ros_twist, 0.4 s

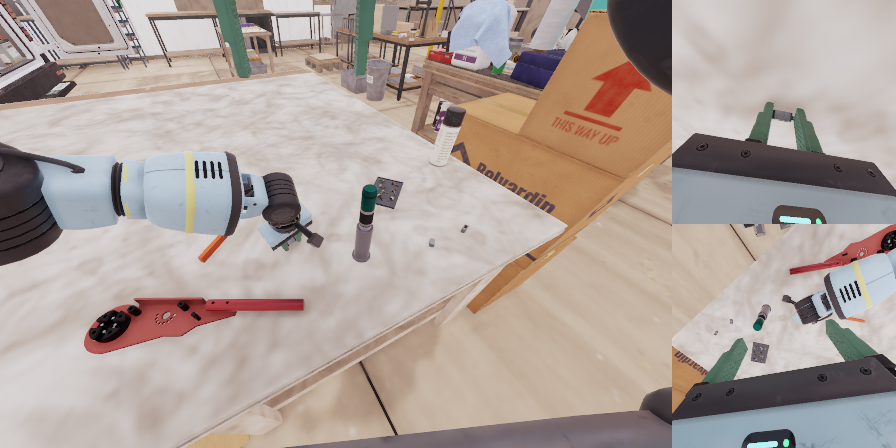R 498 7 433, 0 0 -100, 0 100 0, 110. L 598 82 24, 29 4 -95, -58 80 -14, 30. Base. Head -4 46. Camera 215 -6 484, 69 -5 -72, -8 -100 0

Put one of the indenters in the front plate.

right_twist: {linear: {x: 0.000, y: 0.000, z: 0.000}, angular: {x: 0.00, y: 0.00, z: 0.00}}
right_gripper: {position: 0.110}
left_twist: {linear: {x: 0.001, y: -0.005, z: -0.018}, angular: {x: 0.35, y: 0.03, z: -0.33}}
left_gripper: {position: 0.027}
cmd_vel: {linear: {x: 0.000, y: 0.000}, angular: {z: 0.000}}
head: {pan: 0.00, tilt: 0.00}
